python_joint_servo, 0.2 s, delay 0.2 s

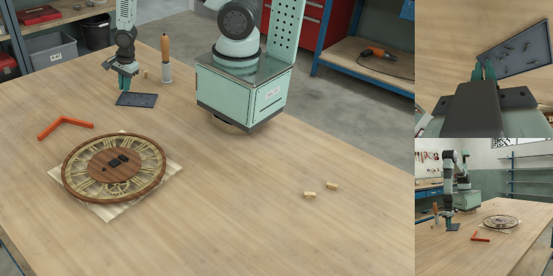R joints 61 52 -2 118 -14 0 116, 195 -423 40, 5 -16 -99, -26 95 -17, 10. Camera 889 698 791, -57 -54 -62, -70 71 2
arm.servo_j([1.058, 0.915, -0.039, 2.063, -0.249, 0.000, 2.032])
arm.gripper.move(0.010)

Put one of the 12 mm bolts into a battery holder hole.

arm.servo_j([1.044, 0.958, -0.052, 2.054, -0.232, -0.035, 2.037])
